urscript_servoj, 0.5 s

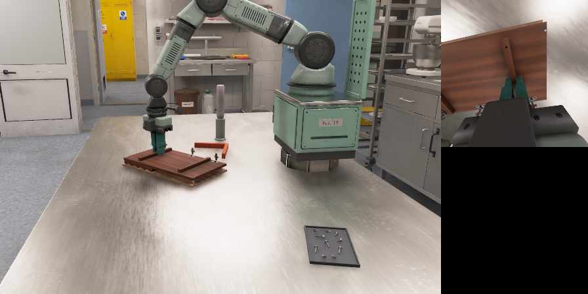R joints 12 60 8 93 -15 29 -38, 514 -88 42, 0 0 -100, 69 -73 0, 10. Camera 513 1210 443, -16 -94 -29, -99 16 0
servoj([0.2071, 1.0404, 0.1378, 1.6215, -0.2585, 0.4993, -0.6638])
rq_move(227)

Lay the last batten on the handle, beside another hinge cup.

servoj([0.2071, 1.0408, 0.1387, 1.6208, -0.2616, 0.5016, -0.6685])
rq_move(189)
